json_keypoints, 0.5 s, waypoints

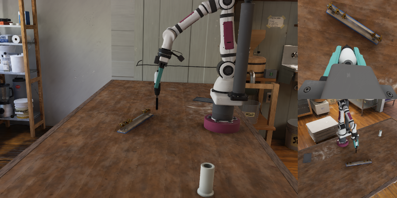R 326 15 204, 23 6 -97, 11 -99 -4, 30. Camera 251 1308 470, 8 -96 -25, -100 -9 2
{"arm": {"points": [298.7, 8.0, 320.3, 323.1, 40.3, 204.6, 328.6, -9.5, 202.7]}}

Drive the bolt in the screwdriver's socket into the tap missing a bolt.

{"arm": {"points": [336.9, -99.8, 303.6, 367.0, -77.3, 187.2, 361.1, -124.1, 186.2]}}
